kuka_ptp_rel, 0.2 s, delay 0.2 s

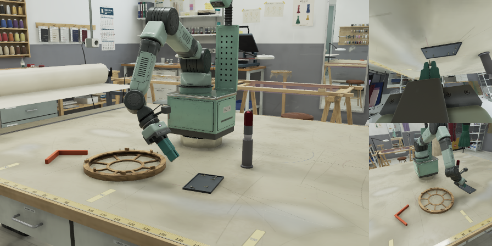R joints -9 58 -4 95 67 49 32, 493 173 96, -6 65 -76, -99 -15 -5, 6. Camera 1460 827 465, -83 -52 -22, -53 85 0

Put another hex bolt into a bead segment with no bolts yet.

PTP_REL {A1 5.69, A2 4.16, A3 1.31, A4 -3.70, A5 -0.98, A6 7.78, A7 -1.94}
GRIP(0.2)
